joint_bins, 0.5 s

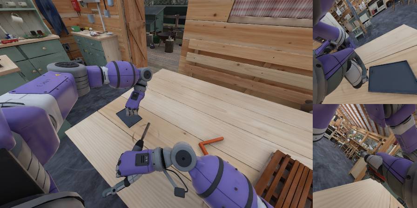R joints 72 12 -81 110 -81 49 121, 174 200 91, -35 47 -81, -53 61 59, 0, tips 67 94 80, 21 33 68, 5 33 68, -11 32 65. L joints 104 60 -90 78 106 -110 -145, 403 374 64, -7 2 -100, 97 24 -7, 0, tips 18 -41 106, 19 -53 108, 6 -45 63, -10 -43 56. Torso joints 378. Base. Head 36 43. Camera 169 48 502, 59 42 -69, 58 -81 0

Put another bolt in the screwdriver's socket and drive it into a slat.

129 128 128 129 128 128 129 0 128 128 128 128 128 128 128 128 128 128 128 128 137 133 134 135 162 150 220 1 128 128 128 128 128 128 128 128 128 128 128 128 127 128 128 128 128 128
